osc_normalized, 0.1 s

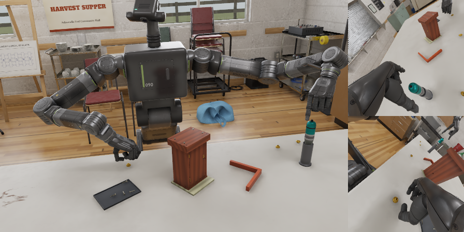R 333 -164 35, -1 0 -100, -1 100 0, 16, tips 18 25 106, 17 69 108, 6 43 74, -10 40 66, -21 39 59. L 450 557 223, 1 -5 -100, -65 76 -4, 69, tips 15 12 123, 16 -102 125, 6 -43 74, -10 -40 66, -21 -39 59. Base. Camera 1331 -71 654, -91 10 -40, 13 99 -5

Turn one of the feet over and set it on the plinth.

[-0.006, 0.000, -0.034, 0.000, 0.000, 0.000, 0.68, 0.000, 0.000, 0.000, 0.000, 0.000, 0.000, 0.000, 0.000, 0.000, 0.000, 0.000, 0.000, 0.000, 0.000, 0.000, 0.000, 0.000, 0.000, 0.000, 0.000, 0.000, -0.45, 0.000, 0.000, 0.000, 0.000, 0.000, 0.000, 0.000, 0.000, 0.000, 0.000, 0.000, 0.000, 0.000, 0.000, 0.000, 0.000, 0.000, 0.000]
